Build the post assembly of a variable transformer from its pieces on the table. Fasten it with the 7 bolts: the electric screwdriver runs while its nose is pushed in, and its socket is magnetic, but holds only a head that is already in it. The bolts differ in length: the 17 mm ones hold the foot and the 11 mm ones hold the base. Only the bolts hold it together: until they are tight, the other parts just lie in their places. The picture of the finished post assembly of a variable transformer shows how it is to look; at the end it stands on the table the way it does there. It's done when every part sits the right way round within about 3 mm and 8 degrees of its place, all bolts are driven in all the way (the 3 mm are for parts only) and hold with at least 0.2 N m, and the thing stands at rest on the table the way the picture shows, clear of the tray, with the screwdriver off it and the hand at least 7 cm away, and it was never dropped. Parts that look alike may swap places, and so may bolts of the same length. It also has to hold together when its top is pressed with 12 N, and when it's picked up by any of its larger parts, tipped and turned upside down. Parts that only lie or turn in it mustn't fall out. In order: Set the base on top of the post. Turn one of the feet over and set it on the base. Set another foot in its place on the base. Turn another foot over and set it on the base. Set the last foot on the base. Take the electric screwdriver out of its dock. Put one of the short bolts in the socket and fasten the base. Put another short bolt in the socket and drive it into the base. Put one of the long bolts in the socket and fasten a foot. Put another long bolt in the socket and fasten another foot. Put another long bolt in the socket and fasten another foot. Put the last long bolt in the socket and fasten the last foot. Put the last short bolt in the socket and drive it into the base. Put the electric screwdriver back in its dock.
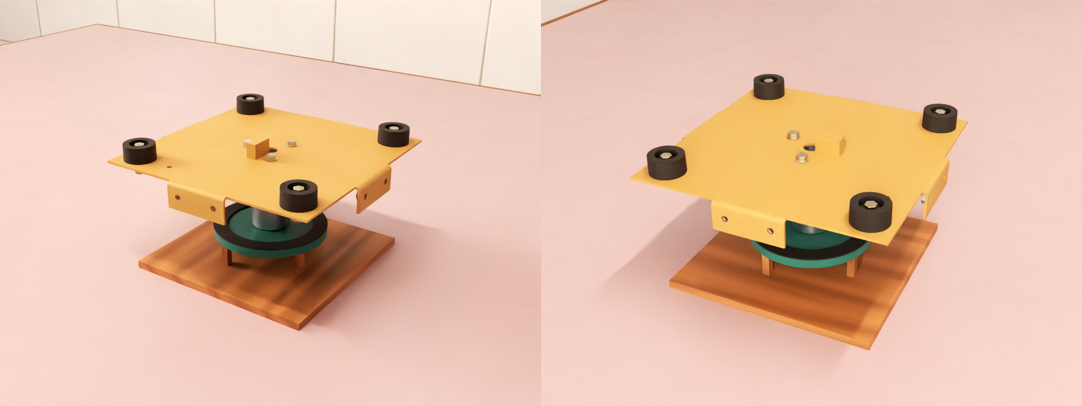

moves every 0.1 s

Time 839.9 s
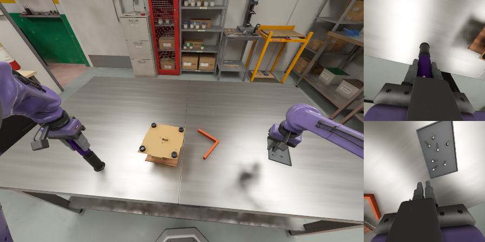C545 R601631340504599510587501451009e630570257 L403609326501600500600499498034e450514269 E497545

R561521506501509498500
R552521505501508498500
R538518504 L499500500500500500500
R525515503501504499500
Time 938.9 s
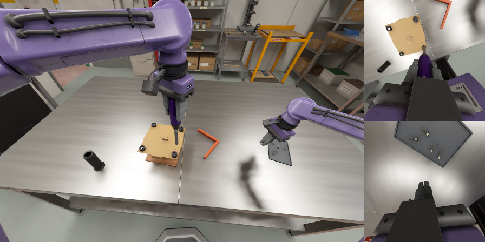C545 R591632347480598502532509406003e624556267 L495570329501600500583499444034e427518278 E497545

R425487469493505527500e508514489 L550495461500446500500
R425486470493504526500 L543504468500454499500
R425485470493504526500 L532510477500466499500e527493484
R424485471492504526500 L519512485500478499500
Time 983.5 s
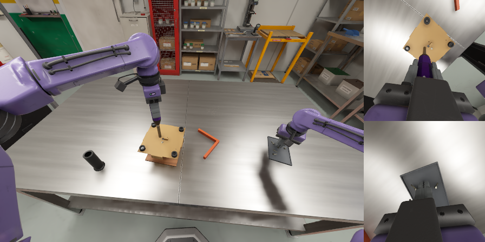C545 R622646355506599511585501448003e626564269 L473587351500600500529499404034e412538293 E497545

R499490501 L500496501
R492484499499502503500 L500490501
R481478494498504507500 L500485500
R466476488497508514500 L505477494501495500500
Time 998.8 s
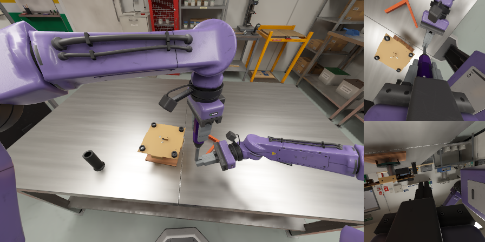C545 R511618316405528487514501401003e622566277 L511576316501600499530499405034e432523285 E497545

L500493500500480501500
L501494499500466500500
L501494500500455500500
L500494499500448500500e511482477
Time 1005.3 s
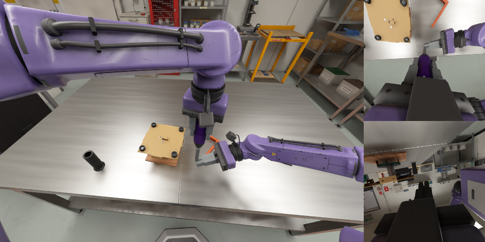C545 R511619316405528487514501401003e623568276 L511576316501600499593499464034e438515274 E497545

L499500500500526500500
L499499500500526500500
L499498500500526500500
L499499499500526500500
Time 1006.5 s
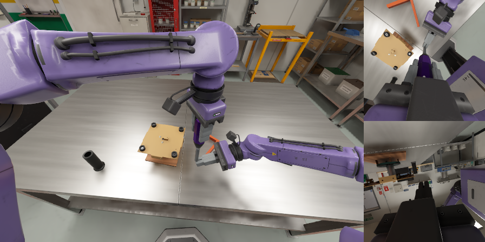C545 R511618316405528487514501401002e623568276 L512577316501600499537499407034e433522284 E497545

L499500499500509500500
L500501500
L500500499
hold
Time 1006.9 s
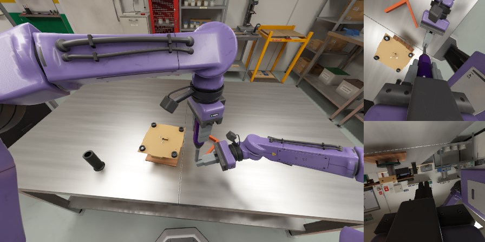C545 R511618316405528487514501401003e623568276 L511577316501600499530499405034e432523285 E497545

L500499499
L500499499500501500500
hold
hold
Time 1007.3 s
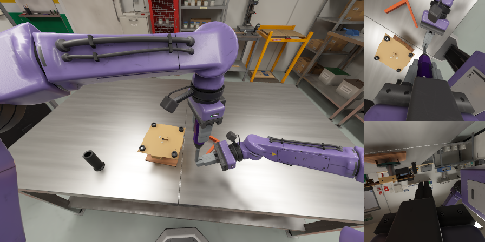C545 R511618316405528487514501401003e623568276 L511577315501600499529499404034e432523285 E497545

hold
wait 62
R500500500500500500514
R500500500500500500511
R501500500 L499499500
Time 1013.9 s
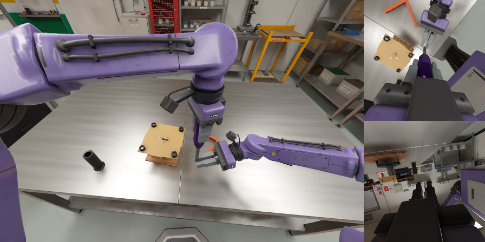C545 R511618316405528487514501401014e623568276 L511577315501600499529499404034e432523285 E497545

R506500501 L495495500
R514501502 L488490501
R529501506504499498500 L478485508
R543502511509498495500 L468481518e478501498
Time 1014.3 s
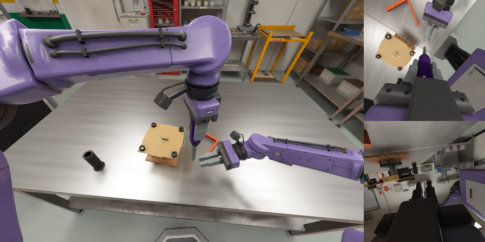C545 R516619317405529487515502401014e624568274 L508574317501600499529499404034e430523284 E497545

R556504518517496490500 L459482533
R564507523524494485496 L453485544
R568510527530492481500 L451490552
R570512528533490479500 L452493554e483515511
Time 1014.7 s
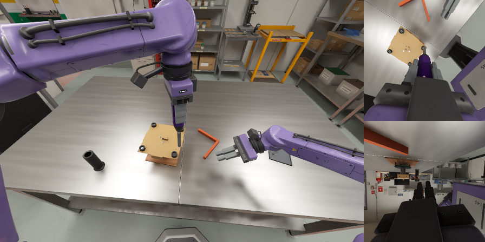C545 R535621324411545491522524406009e628571264 L494570330501600499529499404034e423525285 E497545

R571512529535488477500 L453496556
R572512530535486475500 L453497556
R572511532534483473500 L453500556
R572510532533481472500 L453503555
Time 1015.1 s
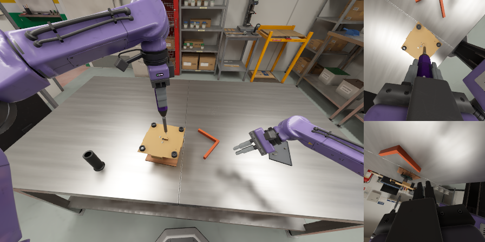C545 R556624333426567500544548424009e630574257 L479570347501600499529498404034e419530289 E497545

R573510533532479471500 L454507553e498521517
R573510534531478470500 L457511551
R574511535529476469500 L463515545
R575511534528475468500 L470517537
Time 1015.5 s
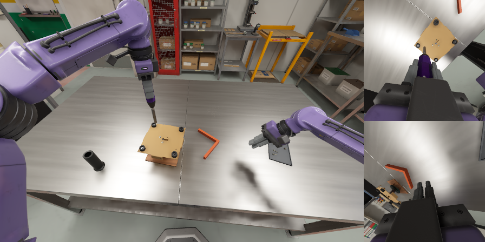C545 R578628344448585511574550455009e630573257 L467573362501600499529498404034e420536294 E497545

R576512534526474467500 L480516525
R576512533524473466500 L489513515
R573514532521473466500 L496507507
R568516530518474467500 L499503503
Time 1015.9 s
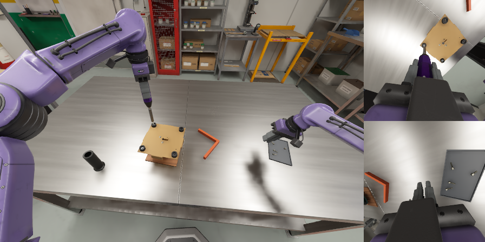C545 R601632354475594523595528489009e630572259 L463578367501600499529499404034e420540297 E497545

R558518526514478470500
R547518521510482475500
R532516515507487482500
R519514509504492489500
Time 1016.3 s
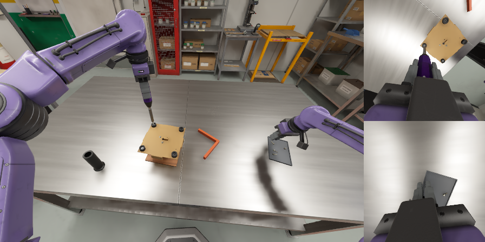C545 R615637360493595530599504509009e629570261 L463578368501600499529499404034e420540297 E497545

R510509504
R504505501501498497500
hold
hold
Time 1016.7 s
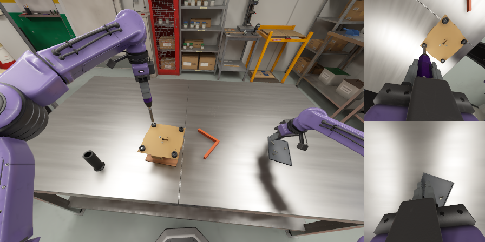C545 R616639361496595531599501512009e629570262 L463578368501600499529499404034e420540297 E497545

R500500500
hold
hold
hold
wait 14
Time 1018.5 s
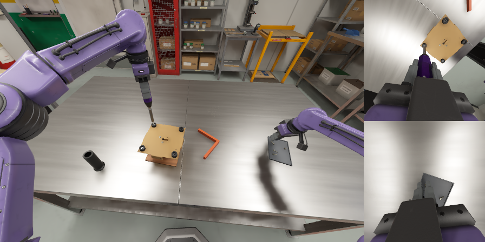C545 R616639361496595531599501512009e629569262 L463578368501600499529499404034e420540297 E497545

hold
hold
hold
hold
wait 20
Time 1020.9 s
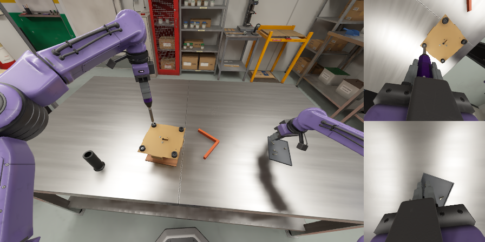C545 R616639361496595531599501512009e629569262 L463578368501600499529499404034e420540297 E497545

hold
hold
hold
hold
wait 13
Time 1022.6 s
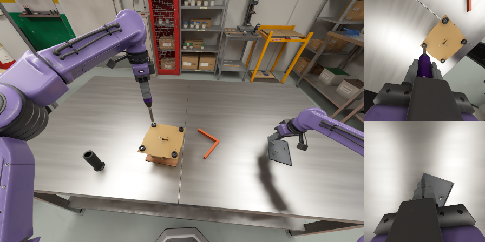C545 R616639361496595531599501512009e629569262 L463578368501600499529499404034e420540297 E497545

hold
hold
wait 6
R500501500
R500503500
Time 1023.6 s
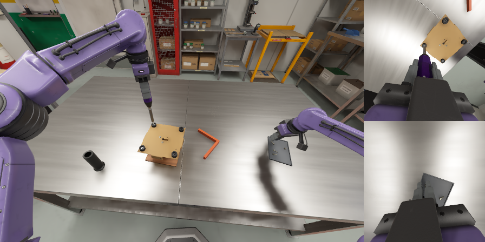C545 R616640361496595531599501512009e629569262 L463578368501600499529499404034e420540297 E497545

R501505500
R501507499
R500507499
R500508499
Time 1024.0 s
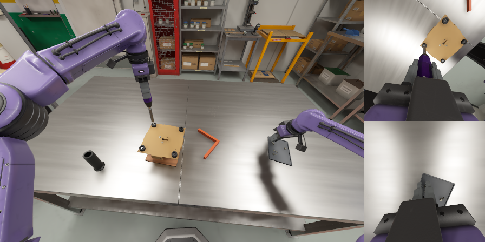C545 R617642361496595531599501512009e628569263 L463578368501600499529499404034e420540297 E497545

R499507500
R499507500
R499507500
R500506499
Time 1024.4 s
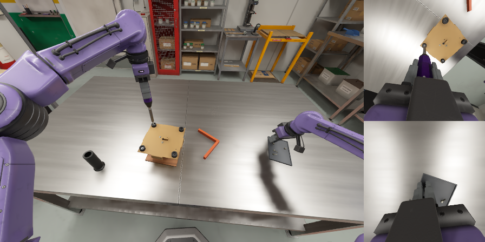C545 R616644361496595531599500512009e628569263 L463578368501600499529499404034e420540297 E497545

R500505499
hold
R500502500
hold
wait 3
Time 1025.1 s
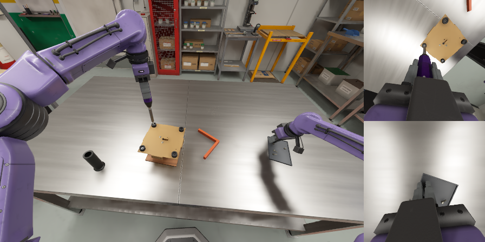C545 R616645361496595531599501512009e628569264 L463578368501600499529499404034e420540297 E497545

hold
hold
hold
hold
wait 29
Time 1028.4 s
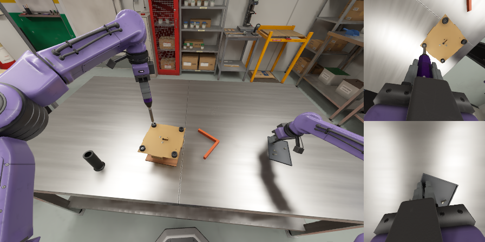C545 R616645361496595531599501512009e628569264 L463578368501600499529499404034e420540297 E497545

hold
hold
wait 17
L500500500
L500502501
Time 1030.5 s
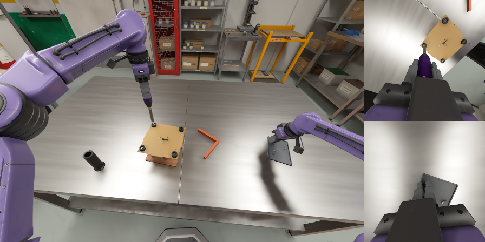C545 R616645361496595531599501512009e628569264 L463578368501600499529499404034e420540297 E497545

L500504501
L500505501
L500505500
L500504500
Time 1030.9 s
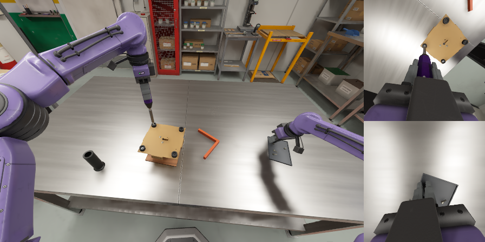C545 R616645361496595531599501512009e628569264 L463579368501600499529499404034e420541297 E497545

L500503500
L500503500
L501502500
R500500500 L500499500
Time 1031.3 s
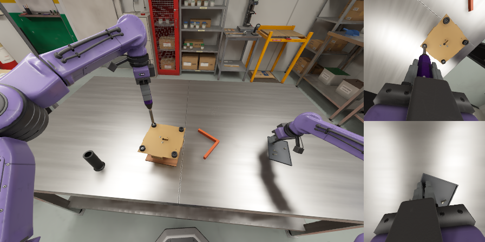C545 R616645361496595531599501512009e628569264 L463580368501600499529499404034e419541298 E497545

hold
hold
hold
hold
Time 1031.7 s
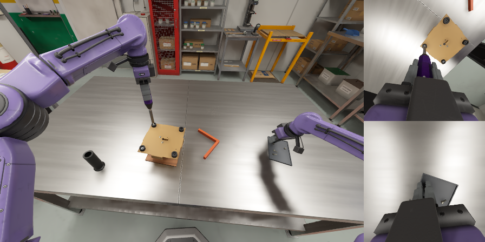C545 R616645361496595531599501512009e628569264 L463580368501600499529499404034e420541297 E497545

hold
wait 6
L500498500
L500497500
hold
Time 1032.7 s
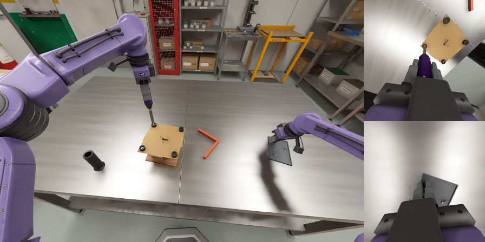C545 R616645361496595531599501512009e628569264 L463580368501600499529499404034e420541297 E497545

hold
L500499500
L500501500
L500502500
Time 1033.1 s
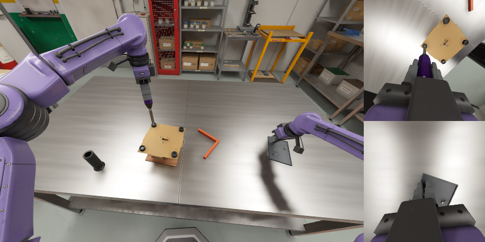C545 R616645361496595531599501512009e628569264 L463580368501600499529499404034e420541297 E497545

L500503499
L500503499
L500503499
L501502500
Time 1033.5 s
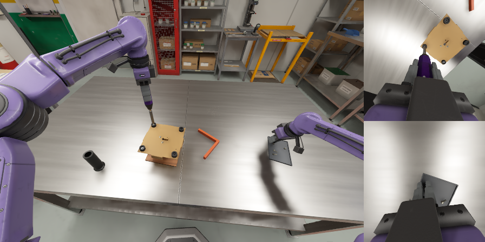C545 R616645361496595531599501512009e628569264 L463581368501600499529499404034e419541297 E497545

L501502500
L501503500
L500503500
L500503500
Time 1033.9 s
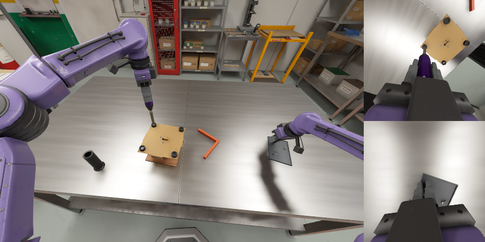C545 R616645361496595531599501512009e628569264 L463583368501600499529499404034e419542298 E497545

L500503500
L500499500
hold
hold
hold
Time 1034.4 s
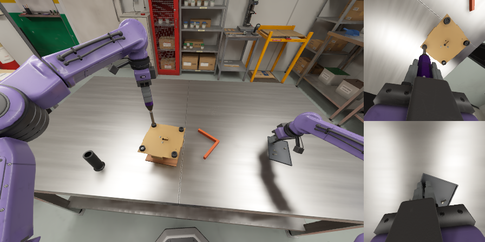C545 R616645361496595531599501512009e628569264 L463583368501600499529499404034e419542298 E497545

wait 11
L500499499
hold
L501500499
L500501499
L500502500
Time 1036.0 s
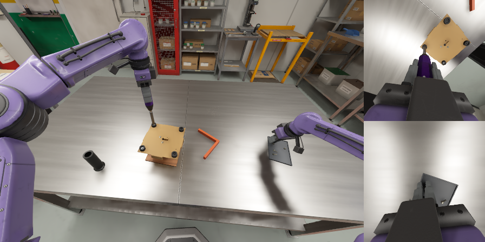C545 R616645361496595531599501512009e628569264 L463583368500600499529499404034e419541298 E497545

L500499500
hold
hold
hold
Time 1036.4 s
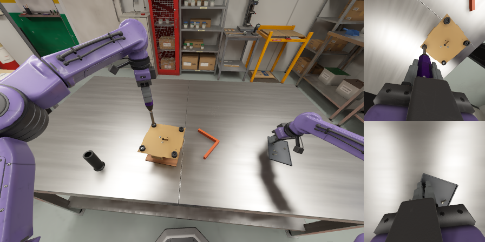C545 R616645361496595531599501512009e628569264 L463583368501600499529499404034e419541298 E497545

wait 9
L500498500
hold
hold
L500499500
L501500500
L500501500
L500501500
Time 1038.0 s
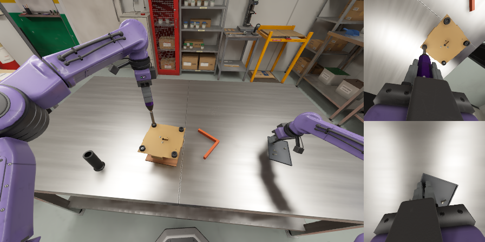C545 R616645361496595531599501512009e628569264 L463583368501600499529499404034e419541298 E497545

hold
hold
L500499500
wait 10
L500500499
L500502499
